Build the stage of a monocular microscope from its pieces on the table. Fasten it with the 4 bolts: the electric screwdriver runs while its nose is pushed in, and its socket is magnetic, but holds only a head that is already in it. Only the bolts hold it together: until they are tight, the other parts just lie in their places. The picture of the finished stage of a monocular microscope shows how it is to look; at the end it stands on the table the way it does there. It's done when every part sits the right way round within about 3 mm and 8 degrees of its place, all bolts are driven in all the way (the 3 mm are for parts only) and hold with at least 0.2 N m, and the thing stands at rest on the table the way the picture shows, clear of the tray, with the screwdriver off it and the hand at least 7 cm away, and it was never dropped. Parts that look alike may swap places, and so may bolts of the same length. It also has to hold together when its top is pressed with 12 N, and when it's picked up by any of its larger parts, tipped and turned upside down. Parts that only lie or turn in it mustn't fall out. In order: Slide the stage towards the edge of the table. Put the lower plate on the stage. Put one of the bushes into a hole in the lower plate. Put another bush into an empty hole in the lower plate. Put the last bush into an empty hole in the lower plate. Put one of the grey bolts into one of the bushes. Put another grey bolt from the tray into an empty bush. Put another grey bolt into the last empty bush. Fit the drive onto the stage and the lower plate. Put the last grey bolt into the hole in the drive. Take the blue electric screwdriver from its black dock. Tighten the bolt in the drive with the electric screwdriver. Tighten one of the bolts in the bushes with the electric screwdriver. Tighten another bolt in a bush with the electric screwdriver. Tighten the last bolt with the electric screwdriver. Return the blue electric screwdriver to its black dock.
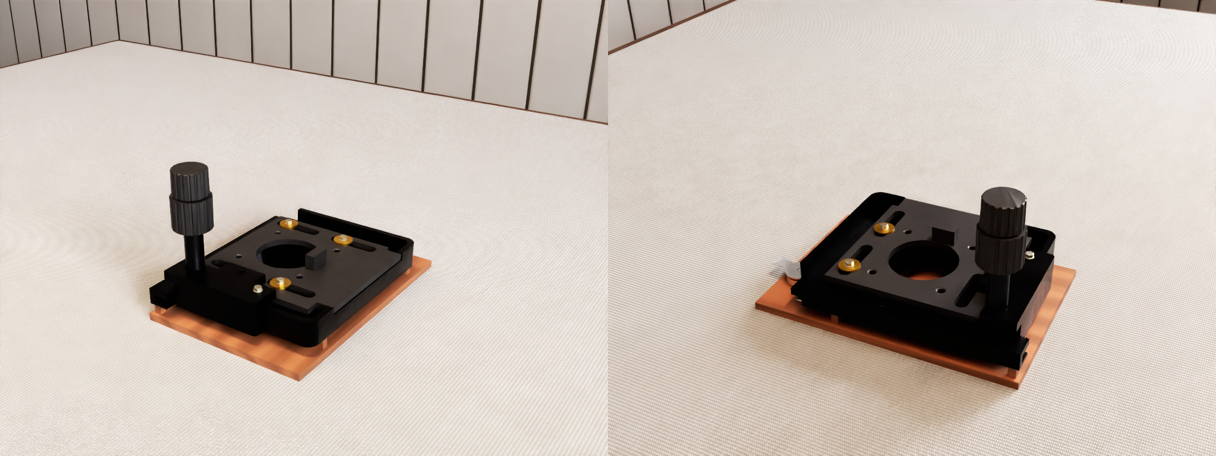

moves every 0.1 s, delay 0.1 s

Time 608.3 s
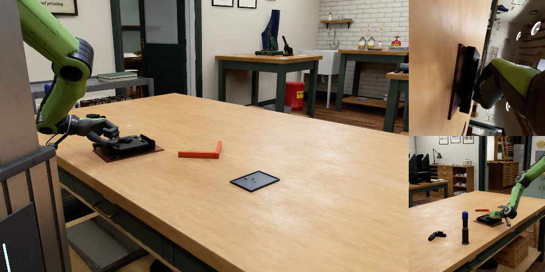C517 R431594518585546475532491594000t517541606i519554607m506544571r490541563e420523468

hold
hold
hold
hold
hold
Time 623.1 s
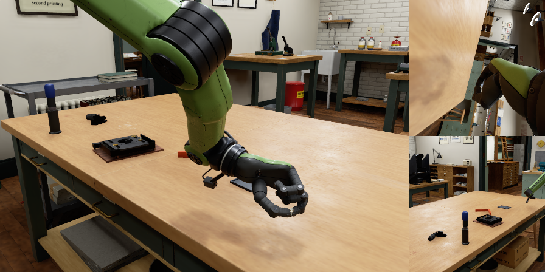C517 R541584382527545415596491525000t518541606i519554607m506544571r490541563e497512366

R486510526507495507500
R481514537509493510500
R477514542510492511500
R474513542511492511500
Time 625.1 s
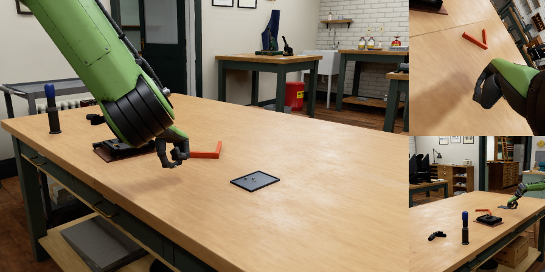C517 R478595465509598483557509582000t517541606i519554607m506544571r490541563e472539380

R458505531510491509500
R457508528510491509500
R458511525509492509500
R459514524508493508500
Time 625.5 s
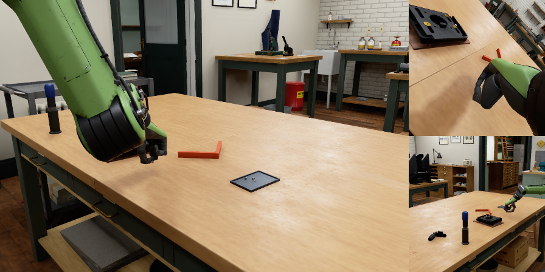C517 R459597478498600497545503589000t517541606i519554607m506544571r490541563e459546384

R463514520506494507500
R469513515504496506500
R478509510503497504500
R486505505
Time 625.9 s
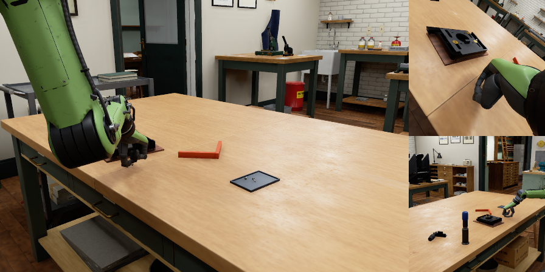C517 R445603486488599505538500593000t517541606i519554607m506544571r490541563e448549388

R493502502501499501500
hold
hold
hold
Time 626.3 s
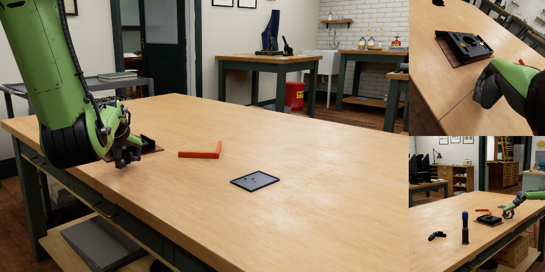C517 R442604487487599505536500593000t517541606i519554607m506544571r490541563e447550388

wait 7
R500501500
R500503499
R500504499
R500503499
R500502499
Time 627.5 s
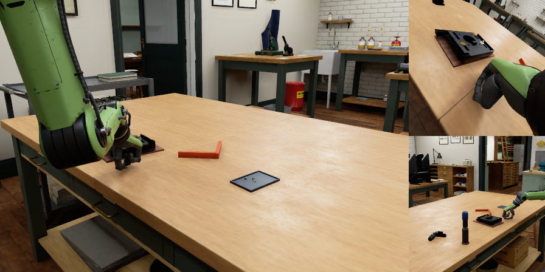C517 R442605487487599505536500593000t517541606i519554607m506544571r490541563e447550388

R500502500
hold
R500501501t501501500
R500502500
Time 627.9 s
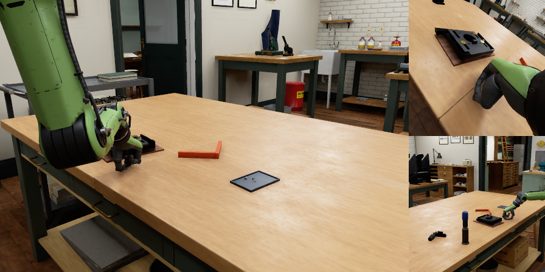C517 R442605487487599505536500593000t517541606i519554607m506544571r490541563e447550388

hold
R500502500
R500503500
R500500500
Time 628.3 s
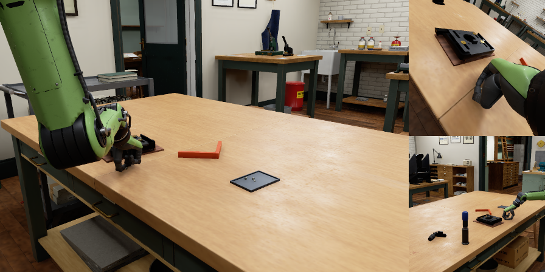C517 R442606487487599506536499593000t517541606i519554607m506544571r490541563e447550388

hold
hold
hold
hold
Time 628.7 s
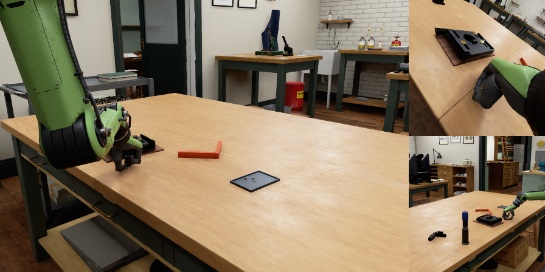C517 R442606487487599505536500593000t518541606i519554607m506544571r490541563e447550388

hold
hold
hold
hold
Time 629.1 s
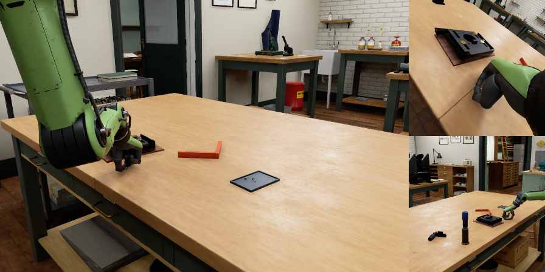C517 R442606487487599505536500593000t518541606i519554607m506544571r490541563e447550388

hold
hold
Rt499500500
Rt500499500i500501500
Rt500497500i500503500
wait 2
Rt500496500i499503500
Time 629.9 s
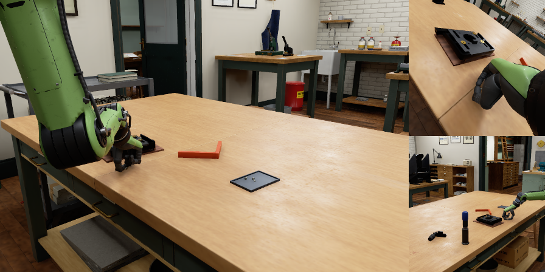C517 R442606487487599505536500593000t518539606i519556607m506544571r490541563e447550388

hold
Rt500496500
Rt500499500
Rt500497500i500503500m500500501r500500501
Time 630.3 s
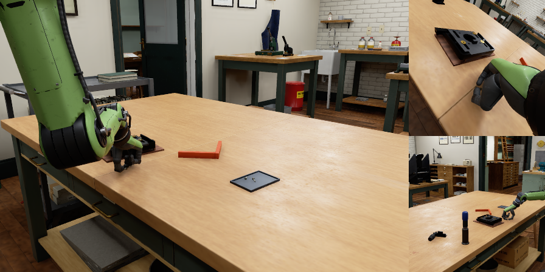C517 R442606487487599505536500593001t518535606i518559607m506544571r490541563e447550388

Rt500497501i499504501m500500502r500500502
Rm500500503
hold
Rr500500501
Rt500499500
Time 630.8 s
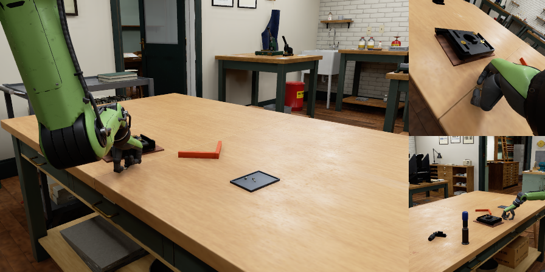C517 R442606487487599506536500593006t517532606i518562608m506543574r490541566e447550388

hold
Rt500498500
Rt500499500
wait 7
R500499500
R500498499
R501495499500501500500
R502493499i500499500
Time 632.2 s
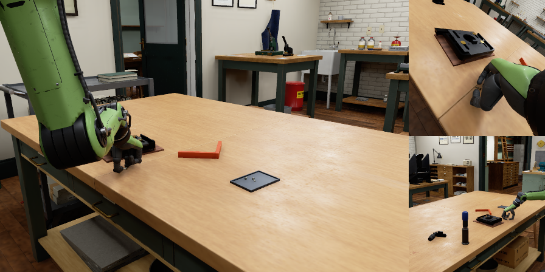C517 R442605487487599505537500593007t517531606i518563608m506543574r490541566e447549387

R503492499500501500500
R504493498500502500500
R504495498
hold
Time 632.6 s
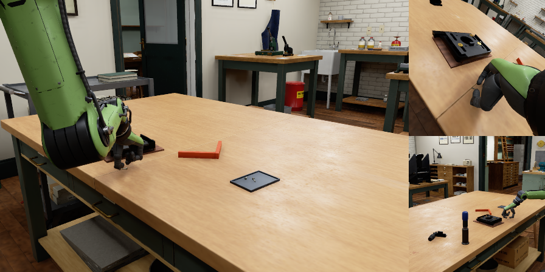C517 R444602486487599506539500592006t517531606i518562608m506543574r490541566e449549387

R501499500
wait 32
R501499499
R501498497
R502497495500501500500
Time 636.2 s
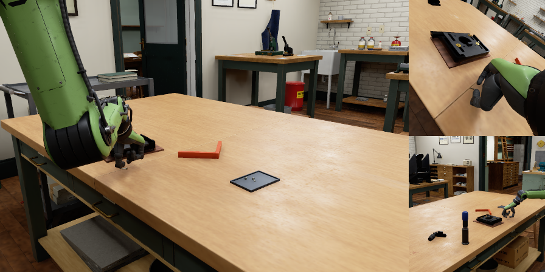C517 R445601486488599506539499592006t517531606i518562608m506543574r490541566e449549386

R504496494500502500500
R504495494
R503495494500501500500
R502496495
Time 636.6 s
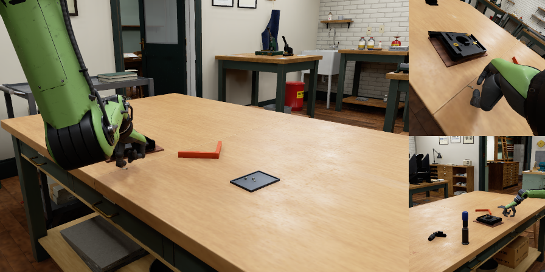C517 R446599483488599506541499591006t517531606i518562608m506543574r490541566e451548384

hold
R501499499
hold
hold
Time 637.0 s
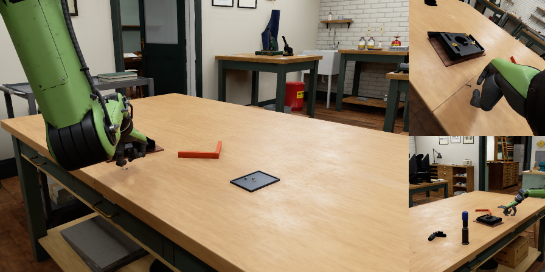C517 R447599482488599506541499591006t517531606i518562608m506543574r490541566e452548383

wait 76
R500501502t500501500i500499499
R498504506499499499500m500500499r500500499
R497506509499498499500m500500498r500500498
R497505508500498499500i500499500
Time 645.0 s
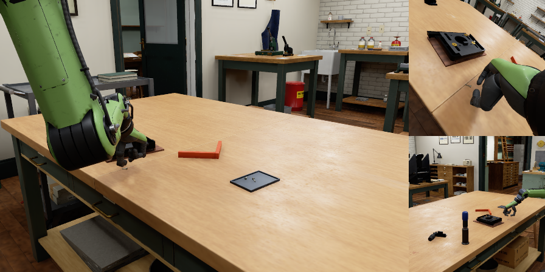C517 R446600484488599505540500592005t517532606i518561607m506543573r490541565e451548385

R498504505500498499500
Rm500500499r500500499
R500500501t500501500i500499500
Ri500500501m500500502r500500502
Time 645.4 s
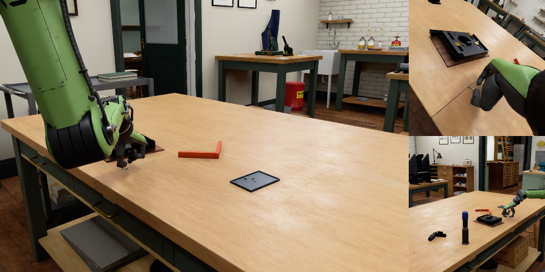C517 R446601486489599505538500592004t517532606i518560607m506544571r490541563e450549387

R500500500
hold
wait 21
R499501500
R498503500500501501500
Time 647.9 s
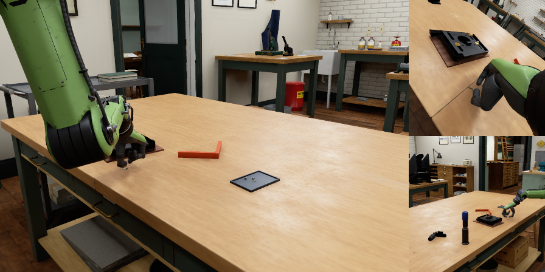C517 R446601486489599505538500592004t518533606i518561608m506543574r490541566e450549387

R498504501
R498505501501500501500
R498505501
R498505500
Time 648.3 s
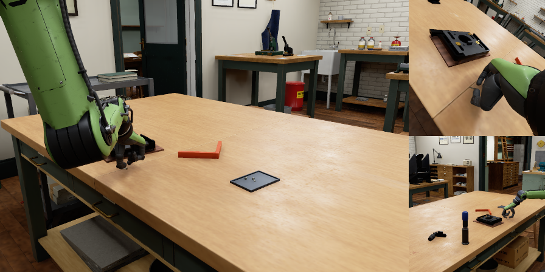C517 R445603486488599506539500592004t518533606i518561608m506543574r490541566e449549387

R497504501
R497504501500500500500
R498503501500500500500
R499503501
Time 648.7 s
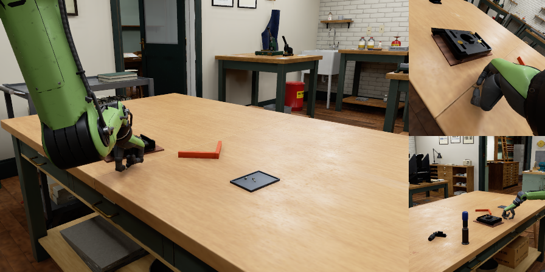C517 R444605486487599505538500592004t518533606i518561608m506543574r490541566e448549387

hold
R500501500500500500500
R500502500
hold
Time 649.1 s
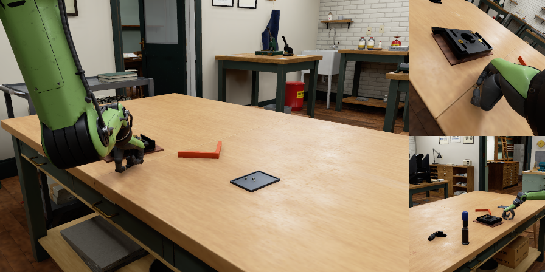C517 R444606487487599506538500592004t518533606i518560608m506543574r490541566e448549388

R500502500i500501500
R500500500
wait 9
Ri499500500
Ri499500501
hold
Rt500501500i500499500
Rt500502499i500498499
R499501500t501504499i501496498m500500497r500500497
Ri501496498
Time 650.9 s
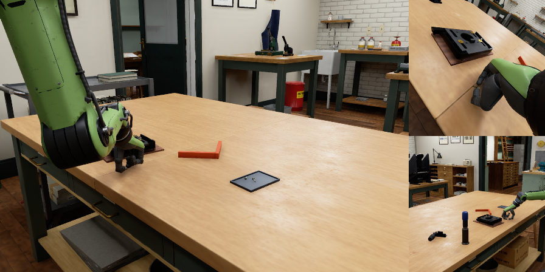C517 R444606487487599505538500592002t518535606i518559607m506543574r490541566e448549388

Rt500503499m500500497r500500497
Rt500502499i500498499m500500497r500500497
Rt500502499m500500497
Ri500499500m500500497r500500497
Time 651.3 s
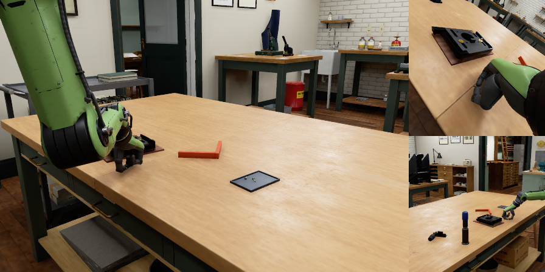C517 R443606487487599505538500592000t518538604i519556606m507544569r490541561e447549388

Rt500502500i500499500m500500497r500501497
Ri500498500m500500497
Rt500502500m500500497r500501497
Rt500502500i500498500m500500497
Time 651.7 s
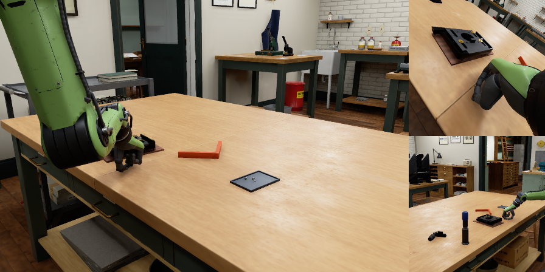C517 R443606487487599505538500592000t518540604i519554606m507544566r490542558e447549388

Ri500498500m500501498r500501498
hold
Rt500502499i501497499m500501499
Rt500503499
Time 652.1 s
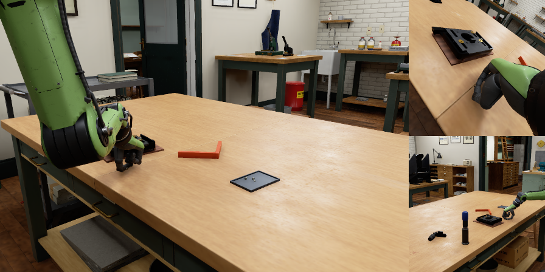C517 R443606487487599505538500592000t518540605i519554607m507544563r490543556e447549388

hold
hold
hold
hold
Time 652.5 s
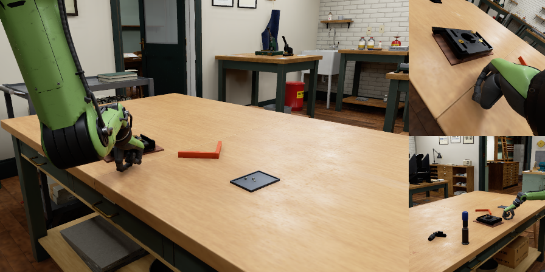C517 R443606487487599505538500592000t518541605i520554607m507545563r490543556e447549388

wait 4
R500499500t500502499m500500501
R500497500t500501500i500498500m500500502r500500501
R500495500i500499500m500499503r500499502
R500495500m500499503r500499503
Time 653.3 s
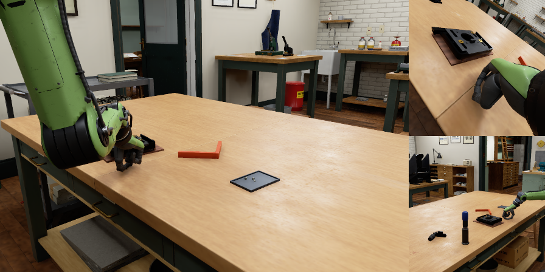C517 R443604487487599505538500592000t518540606i520553607m507545564r490543557e448549387

R500496500m500499503r500499503
Rm500500503r500499503
Rm500500503r500499503
hold
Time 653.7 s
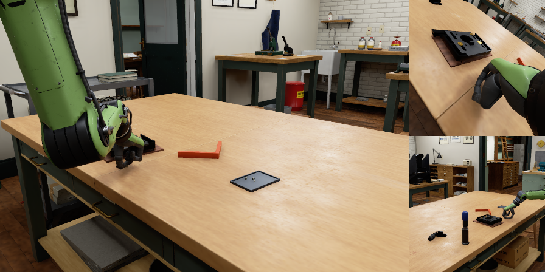C517 R444603487487599505538500592000t518541606i520554607m507544568r490541560e448549387

Rt500501500m500500502
Rr500500501
Rt500500501
Rm500500501r500500501
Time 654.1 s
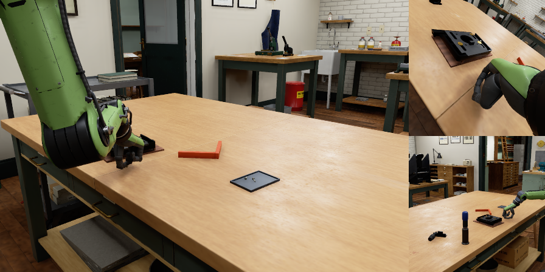C517 R444604487487599505538500592000t518541606i520554607m507544570r490541562e448549387

hold
Rt500501500
Rt500501499
hold
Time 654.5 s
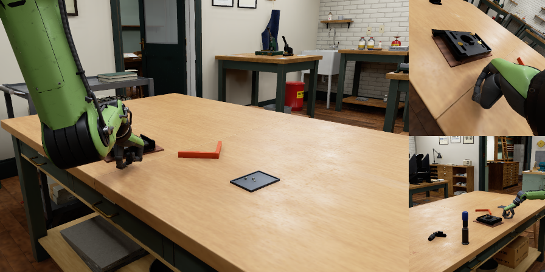C517 R444604487487599505538500592000t518540607i520554607m507544571r490541563e448549387

hold
hold
hold
hold
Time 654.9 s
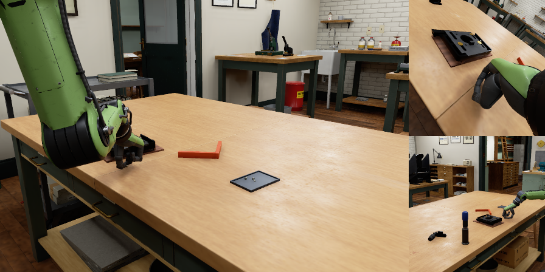C517 R444604487487599505538500592000t518540606i520554607m507544571r490541563e448549387

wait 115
R500499500
R500497500
R500495500
R499493500
R499491500500500500500
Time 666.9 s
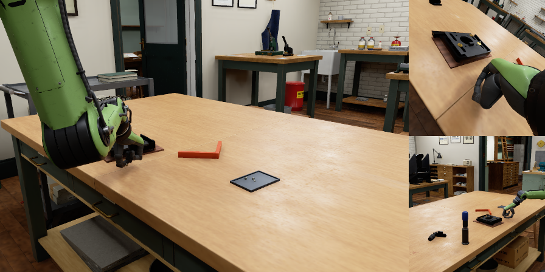C517 R443601487487599506538500592000t518540606i520554607m507544571r490541563e448549387

R500490499500501500500
R500493499
R500497500
hold
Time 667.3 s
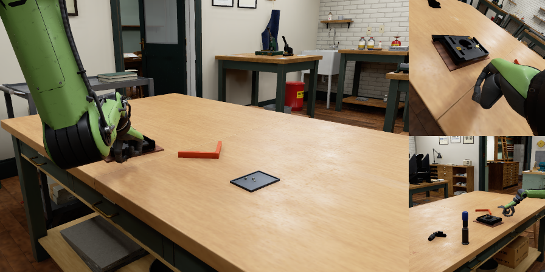C517 R443599487487599506539500592000t518540606i520554607m507544571r490541563e449549387

hold
hold
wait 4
R498500501 B500500508
R492500503500498500500 B500500520
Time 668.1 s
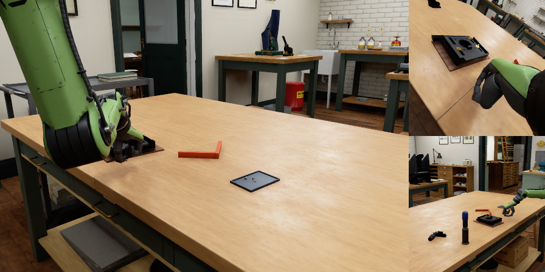C517 R441599488487599505537500593000t518540606i520554607m507544571r490541563e448549388

R486500507500496500500 B500500527
R487500506 B500500521
R498500501
R510500495500502500500
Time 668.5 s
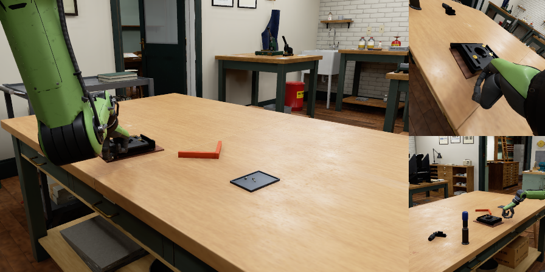C517 R432599492487599504530500596000t518540606i520554607m507544571r490541563e444550393

R514500493500504500500
R510500495
hold
hold
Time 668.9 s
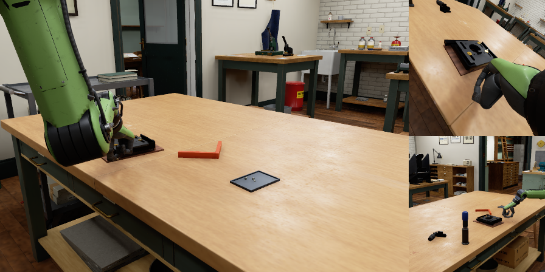C517 R436599490487599505533500594000t518540606i520554607m507544571r490541563e447549391

hold
hold
hold
hold
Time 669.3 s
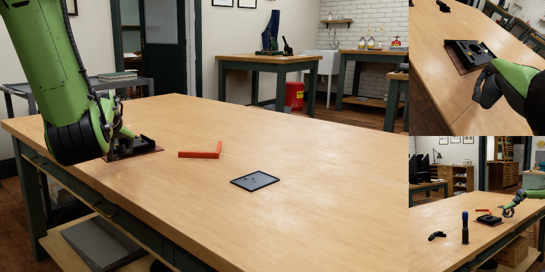C517 R436599490487599505533500594000t518540606i520554607m507544571r490541563e447549391

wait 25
R501498499501498499500
R503496497502496497500
R505494495504492494500
R506492494505488491500
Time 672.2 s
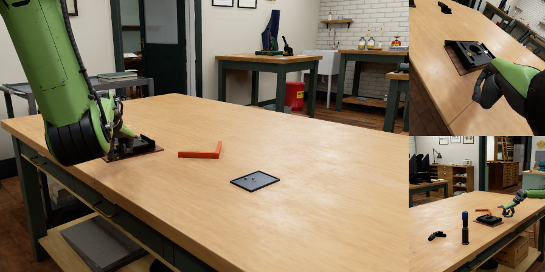C517 R437598489490599506529497596000t518540606i520554607m507544571r490541563e449549389

R506491497505487490500
R506492500505487489500
R504493503505486489500
R502495505504486489500
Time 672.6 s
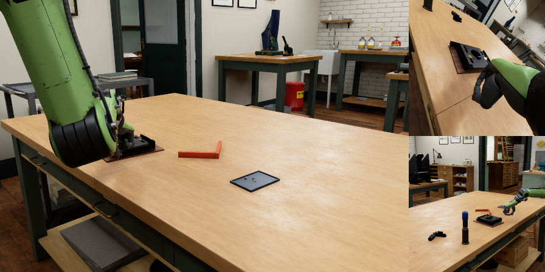C517 R440594489503599513509487599000t518540606i520554607m507544571r490541563e452547385

R500496507504487489500
R498497508504487488500
R496498508504486488500
R494498509504487488500
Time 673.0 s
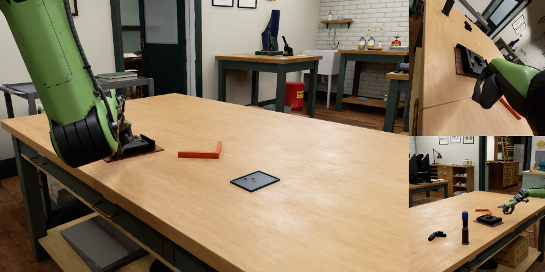C517 R440592492518596522483481597000t518540606i520554607m507544571r490541563e451548386

R492497508504487489500
R490496507504487489500
R488495505505487489500
R487494503506487488500
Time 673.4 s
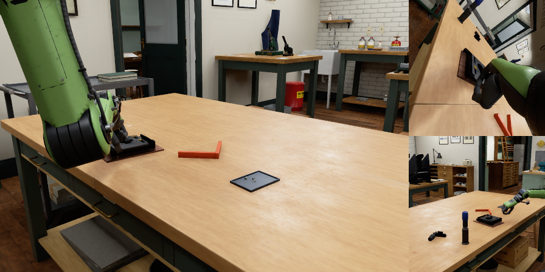C517 R437591496527591531465480591000t518540606i520554607m507544571r490541563e447549387

R486493501506487488500
R486492500507488489500
R486491500508489489500
R486491498508489488500
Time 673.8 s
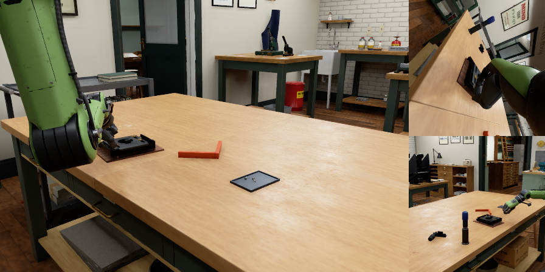C517 R432587497535582545445479581000t518540606i520554607m507544571r490541563e442550383

R487491499508490488500
R489490500509491488500
R491492503510491488500
R493495507510492487500
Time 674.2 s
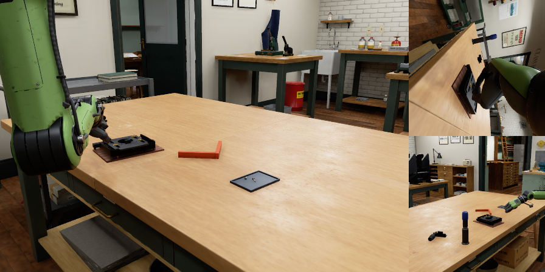C517 R427582497541568561430480569000t518540606i520554607m507544571r490541563e437550380

R496502518510493487500
R499509531509494487500
R503517540506496489500
R506521544503498492500
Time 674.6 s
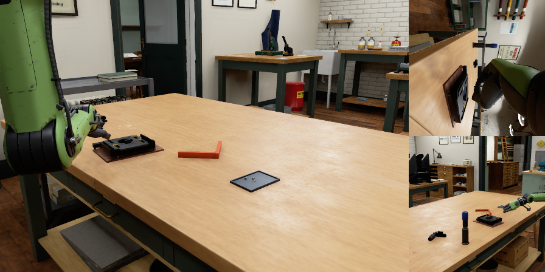C517 R426583507546550573421486559000t518540606i520554607m507544571r490541563e434551389

R507519535501499495500
R506513522500500497500
R503509509
R501505503
